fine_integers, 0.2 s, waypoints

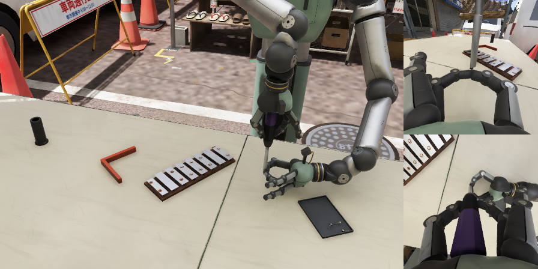R 591 25 220, -7 -2 -100, -46 89 2, 22, tips 0 -22 144, 23 87 142, 0 17 145, -23 78 145. L 592 21 76, 29 -96 1, -96 -29 1, 0, tips 0 7 129, 23 -85 142, 0 -5 130, -23 -86 141. Base. Camera 1503 81 808, -80 -23 -56, -28 96 1
59108,2463,22032,7206,-29884,11,2161,0,-2204,14433,2303,8675,14151,0,1727,14469,-2303,7765,14521,59239,2069,7584,14157,-10491,14195,0,0,715,12856,2303,-8537,14174,0,-509,13031,-2303,-8589,14144,0,0,0

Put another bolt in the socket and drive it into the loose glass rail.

59145,2461,22086,7140,-29893,16,678,0,55,13499,2303,8866,13994,0,-1725,12414,-2303,7760,14526,59228,2076,7593,14158,-10490,14191,0,0,546,12691,2303,-8529,14181,0,-107,12769,-2303,-8637,14134,-7,-13,-1
